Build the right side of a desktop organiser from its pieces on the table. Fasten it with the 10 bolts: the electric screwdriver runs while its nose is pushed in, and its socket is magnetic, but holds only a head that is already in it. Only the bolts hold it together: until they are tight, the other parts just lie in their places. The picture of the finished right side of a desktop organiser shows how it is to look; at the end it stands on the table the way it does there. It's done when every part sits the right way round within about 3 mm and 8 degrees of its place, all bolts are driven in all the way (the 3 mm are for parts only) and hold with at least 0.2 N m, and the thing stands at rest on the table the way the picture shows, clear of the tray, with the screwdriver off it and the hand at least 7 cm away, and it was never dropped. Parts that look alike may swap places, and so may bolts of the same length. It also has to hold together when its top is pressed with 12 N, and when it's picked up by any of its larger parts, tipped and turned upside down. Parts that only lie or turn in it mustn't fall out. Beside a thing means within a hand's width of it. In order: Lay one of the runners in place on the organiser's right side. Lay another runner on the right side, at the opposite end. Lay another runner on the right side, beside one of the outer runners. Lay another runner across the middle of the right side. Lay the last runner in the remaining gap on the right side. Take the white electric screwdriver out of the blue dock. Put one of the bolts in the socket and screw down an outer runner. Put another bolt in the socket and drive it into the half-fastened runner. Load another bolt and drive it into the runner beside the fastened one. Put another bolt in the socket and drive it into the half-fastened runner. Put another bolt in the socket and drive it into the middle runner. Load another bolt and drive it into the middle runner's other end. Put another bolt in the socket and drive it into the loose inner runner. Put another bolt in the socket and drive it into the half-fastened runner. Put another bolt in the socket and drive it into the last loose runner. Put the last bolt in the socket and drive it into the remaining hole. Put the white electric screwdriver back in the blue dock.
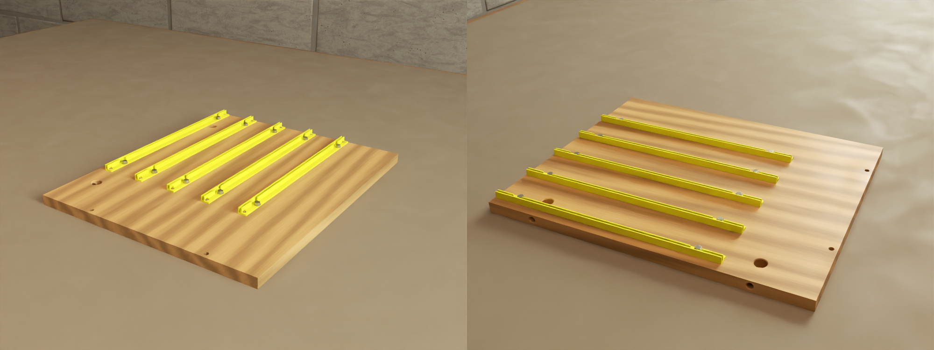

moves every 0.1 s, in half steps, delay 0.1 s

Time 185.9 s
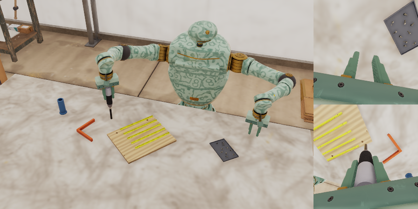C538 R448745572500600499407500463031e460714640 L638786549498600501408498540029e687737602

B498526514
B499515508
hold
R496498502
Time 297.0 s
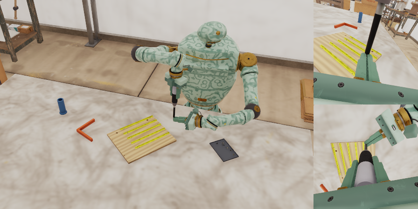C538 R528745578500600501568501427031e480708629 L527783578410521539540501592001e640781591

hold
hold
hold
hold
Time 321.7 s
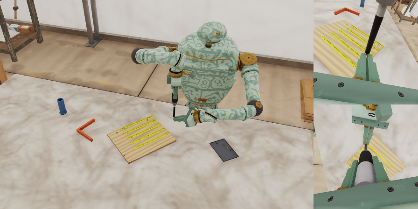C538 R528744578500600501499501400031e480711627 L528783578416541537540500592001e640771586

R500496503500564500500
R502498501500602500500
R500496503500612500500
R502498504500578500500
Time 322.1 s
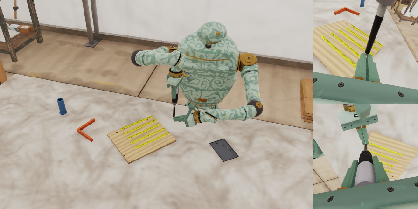C538 R528744578500600500442500419031e480714626 L528783578416541537540500592001e640771586

R500498503501524498500
R502500501501492498500
R500498503501490498500 L500498500
hold
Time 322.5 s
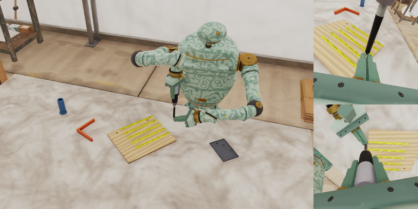C538 R528744578501600500435501424031e480715626 L528783578416541537540500592002e640771586

R502494504
hold
hold
hold
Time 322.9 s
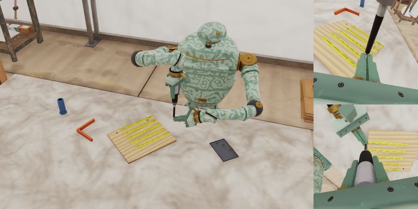C538 R528744578501600500436500424031e480715626 L528783578416541537540500592002e640771586

R500496503
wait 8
L499500502498500499515
L499500502498500499507
hold
hold
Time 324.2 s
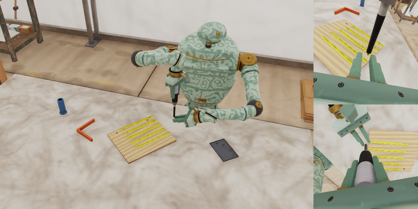C538 R528744578501600501436501424031e480715626 L528783578417541536540500592008e640771586

hold
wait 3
L502498501
R502492501 L510492497
R499486502 L522484494499500502500
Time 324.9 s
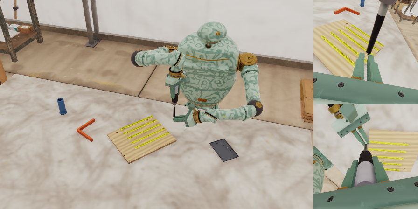C538 R528744578501600501436501424031e480714626 L528783577417541536540500592008e640771586

R487486500499500502500 L536480489488506503500
R471492498 L548484486469516504500
R445508494 L554496481448528506500
R420524490 L558510479431540508500
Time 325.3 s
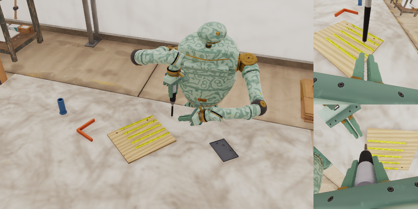C538 R524742577501600500436501423031e479713627 L536780575418545536546515587007e645769586

R404534488 L559518482423548510500
R400536487e457530528 L560520480420552510500
R401534488 L560520480423556510500e520490500
R402532487 L563520480427558508500
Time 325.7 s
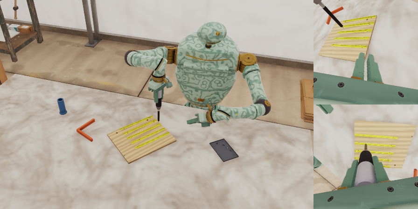C538 R501751574501600501436501424031e468719634 L550785569428560534569561539007e651769586

R402530487 L562516481428562506500
R402534487 L562520481431564506500
R404534485 L560520480435568506500
R405534486 L563518480436570505500
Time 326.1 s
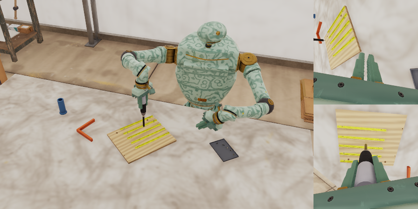C538 R480758571501600501436501424031e463722639 L563789565439573531568568472007e655768586

R422536491 L563516482439572504500
R442538494 L562516481442574504500
R470534497 L562518481446576502500
R490524500 L563518480449578502500
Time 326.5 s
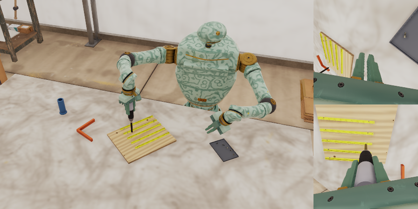C538 R467767569501600501435501424031e461726640 L576792560452584526535546418007e658767587

R502512501 L564516481452580501500e506508505
L564516481453582500500
L563516480457584498500
L562518481462586497500
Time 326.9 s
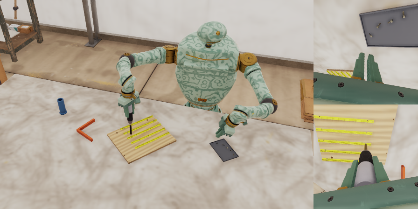C538 R467769569501600500436501424031e461727640 L588795556464591521487518402007e660769588

L555526484468576496500
L544534485475562496500
L527538490485538496500e494528511
L512534497494516498500
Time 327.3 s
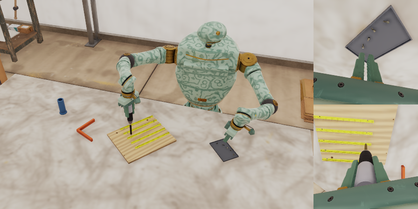C538 R468769569501600500436501424031e461727640 L598801552476596517441500419007e661771589

L503524502
hold
hold
hold
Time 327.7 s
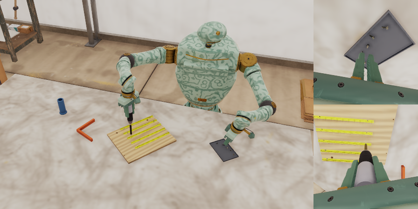C538 R468769569501600500436501424031e461727640 L599805552477596517438499421007e660775591

hold
hold
hold
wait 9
R500500503 L500502500
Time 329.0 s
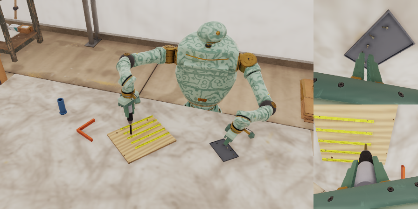C538 R468769569501600500436501424031e461727640 L599805552477596517438499421007e660775591

R499508502 L500512500
R499514502 L500520503
R500514500 L500524503500502500500
R502510501 L500522500
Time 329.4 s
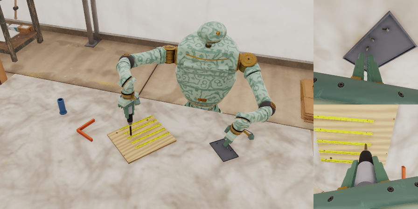C538 R467772569501600500436501424031e460729640 L599809552478596517438499422007e660777592

R502504501 L500516500
R500502503 L502510501
R500500503 L500506503
R502500501 L500504503
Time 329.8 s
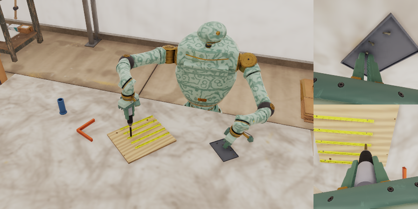C538 R467773569501600500435501424031e460730640 L598812552478596517438499422007e659779593

R502500501 L500502500
R502500501 L500502500
hold
hold
L502502501500500500492
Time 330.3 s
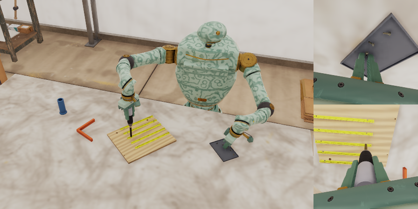C538 R467773569501600500436501424031e460730640 L598812552478596517438499422008e659779593

hold
hold
hold
hold
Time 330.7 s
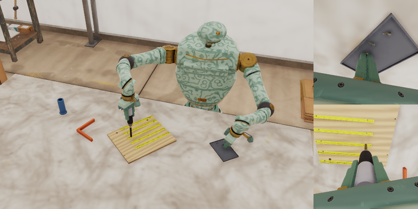C538 R467773569501600500436501424031e460730640 L598812552477596517438499422002e659779593

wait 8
R502500501
R502502501
R502502501
R499500502
R499500502
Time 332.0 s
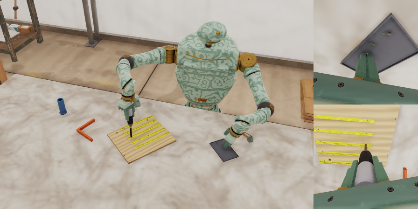C538 R467774569501600500436501424031e460730640 L598812552477596517438499422002e659779593

hold
R502500501
hold
hold
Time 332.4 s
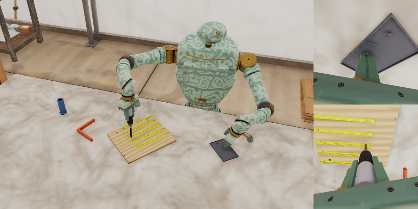C538 R467774569501600500436501424031e460731641 L598812552477596517438499422002e659779593

hold
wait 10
L500492503
R500502500 L500476503
R500504500 L499454502500498500500
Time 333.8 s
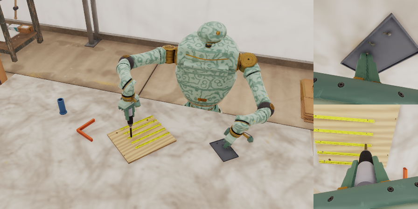C538 R467774569501600500436501424031e460731640 L598811552478596517438499422002e660778592

R500508500 L494438501503494500500
R500508500 L478442506508476499500e493462480
L456460512518454496500
R500506500 L437482518525434494500
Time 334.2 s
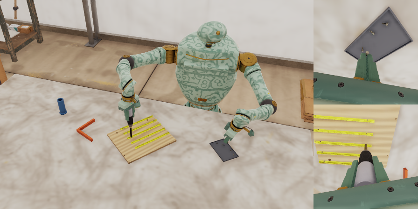C538 R467775569501600500435501424031e460731640 L597801552477596517444501417002e660772589

L426494519530422490500
R499506502 L422498521533416490500
R499506502 L420498520536416489500e457492490
L420500520537416488500
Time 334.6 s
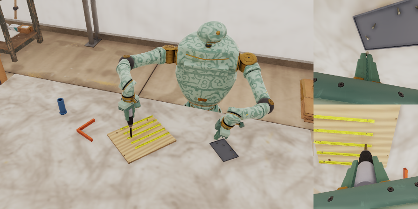C538 R467775569501600500436501424031e460731641 L580799557471593524502526403002e651767585

R500508500 L420500520539416484500
L422500521540418483500
L422498521540420483500
L423498520542420481500
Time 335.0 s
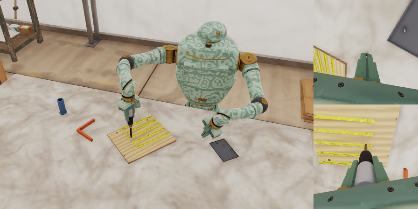C538 R467775569501600500436501424031e460731640 L566799561466589530552545427002e643764584

L421498518543420480500
L421500518544422478500
L419500522545424476500
R500508500 L420500520545424476500
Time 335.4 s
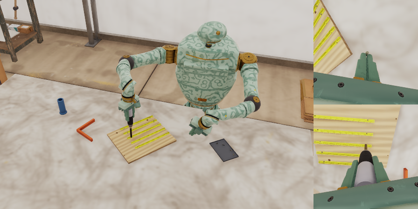C538 R467775569501600500436501424031e460731641 L547799566460584537588546491002e629760584

L420500520548426476500
L420500520549426474500
L420500520550428473500
L432508517542440477500
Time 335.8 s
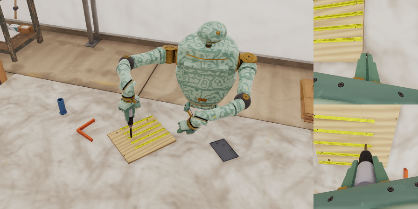C538 R467776569500600501436501424031e460731640 L530799570454578542583521551002e615757587

R499508502 L449516512532456484500
L471528506520474490500
L489538502
L499536502
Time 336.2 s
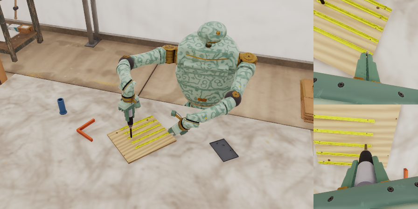C538 R467776569501600500436501423031e460731641 L521802573450574545567500574002e607758590

R500508500 L500528500
L500518500
L499514502
L499510502
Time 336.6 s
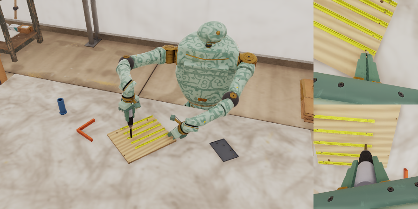C538 R467776569501600500436501423031e460731641 L521809573450574545567500574002e605761592

L500508500
hold
hold
hold
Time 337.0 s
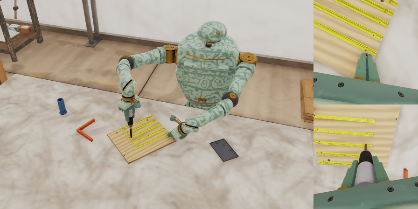C538 R468776569500600500436500423031e460732641 L521809573450574545567500574002e605761592

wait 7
R498504499
R498502499
R500498500
R500496500
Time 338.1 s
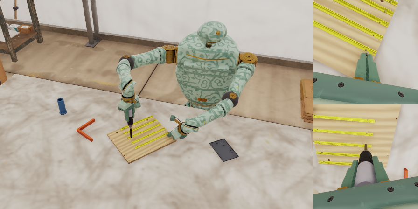C538 R467775569501600500436501423031e460731640 L521809573450574545567500574002e605761592

R500492500
R500488500
R500472500
R502454501 L502508501
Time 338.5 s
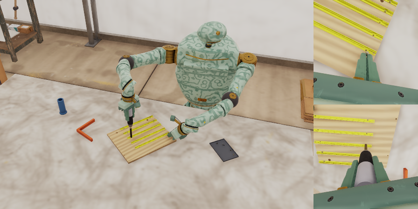C538 R467774569501600501436501423031e460731641 L521809573450574545567500574002e605761592

R512442504 L502502501
R528440506e508476496 L503490502498498499500
R553440512 L505470504502496501500
R577444518 L511448506504492508500
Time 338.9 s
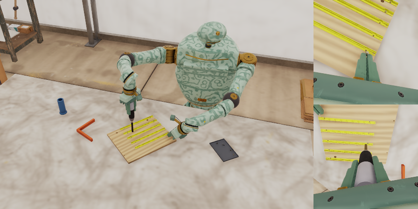C538 R473762570501600500435501424031e462725640 L521807573450574544566500575002e609761590

R589446522 L523428510511480518500
R590448520 L535420516518468529500
R590450520 L537420518522464534500
R593450520 L530422520520468533500
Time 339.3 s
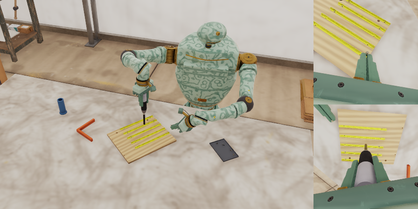C538 R491751574500600500436500424031e465719638 L527791575429559538549502587002e631764584

R592448521500502500500 L514442518515480524500
R589448522 L499468514509492512500
R587450520 L494486508
R588452519
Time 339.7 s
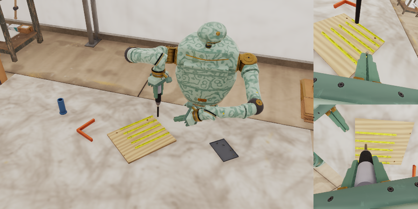C538 R508742578500600500435500424031e470714635 L528783578420549535541500591002e639767584

R583460512
R572476504 L502500501500498500500
R550492497e529504474 L500500500
R531502496
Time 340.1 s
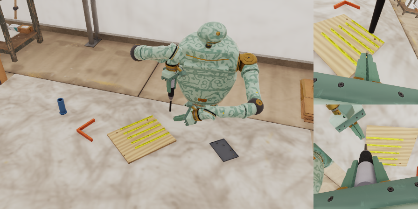C538 R525735579500600500435500424031e480709629 L528783578420549535540500592002e639766584

R515504496
hold
hold
hold
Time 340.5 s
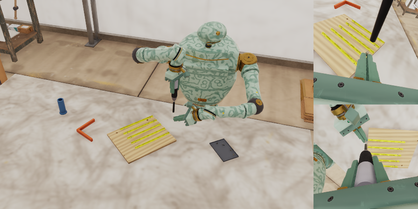C538 R527736578500600500435500424031e481710627 L528783578420549535540500592002e639766584

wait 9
R502502501
R504516498
R505528496
R505530496
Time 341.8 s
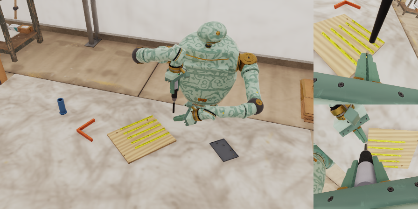C538 R527738578500600500435500424031e481711627 L528783578420549535540500592002e639766585

R504524498
R503514502
R500506503
R500502503
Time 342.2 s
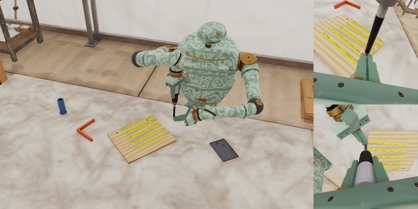C538 R528744577500600500435500424031e480715625 L528783578420549535540500592002e639766584

R502502501
hold
hold
hold
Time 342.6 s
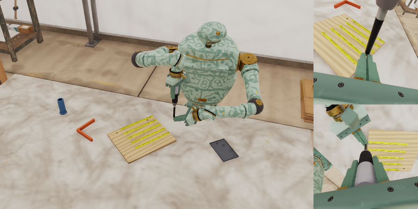C538 R528744577500600500435500424031e480715625 L528783578420549535540500592002e639766584

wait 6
R500498503500492500500
R500498503500454500500
R500498503500412500500
R500498503500390500500
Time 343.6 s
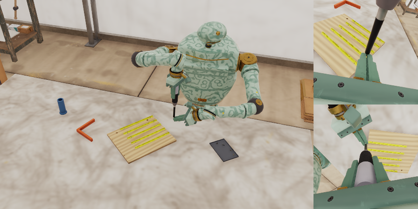C538 R528744578500600501445500416031e480715626 L528783578420549535540500592002e639766584

R500498503500394500500 L502496501
R499498502498442499500
hold
R502496501500466500500
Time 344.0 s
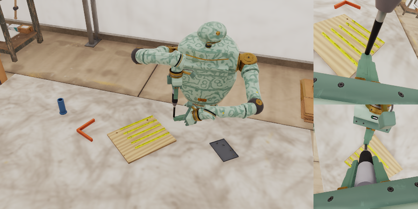C538 R528744578500600501508501400031e480711628 L528783578420549535540500592001e639766584

R502496501499420502500e502494501
R500496503497392500500
R499496504498396499500
hold
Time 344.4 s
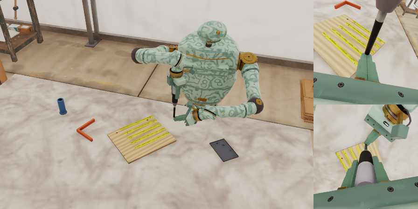C538 R528744578500600500553500415031e480710628 L528783577420549535540500592000e639765585

R501498498499492502500
R502498501499512502500
R500498503
R499498502
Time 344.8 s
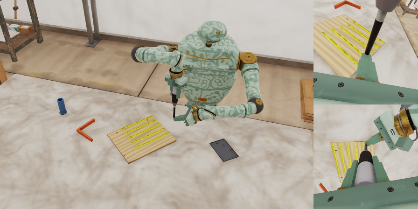C538 R528744578500600501569501428031e480709628 L528783578420549535540500592000e639766585

R500496500498500499500
hold
hold
hold
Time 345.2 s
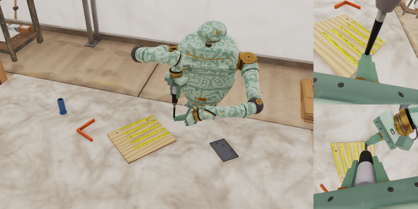C538 R528744578500600500568500427031e480709629 L528783578420549535540500592000e639766585

hold
hold
hold
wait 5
L500500503500500500514
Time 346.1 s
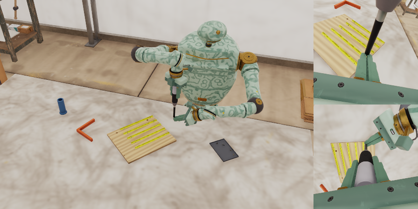C538 R528744578500600501568500427031e480709629 L528783578420549535540500592001e639766585

L500500503500500500510
hold
hold
hold
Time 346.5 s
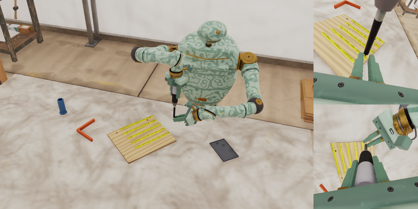C538 R528744578500600500568500427031e480709629 L528783578420549535540500592011e639766585

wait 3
L502498501
R502494501 L510490497
R502490501 L520480493497502500500
R496486505 L530476490485510504500
R490488510 L537482488466520505500
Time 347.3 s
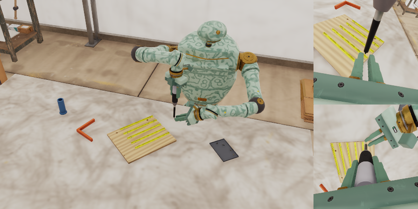C538 R528743578500600500569500427031e480709629 L531781577420549535541502591011e641765585

R474506521 L538494489447532508500
R458530533502500501500 L539506492432544511500
R444548541 L536514492424552511500
R439558544 L535516494423556510500
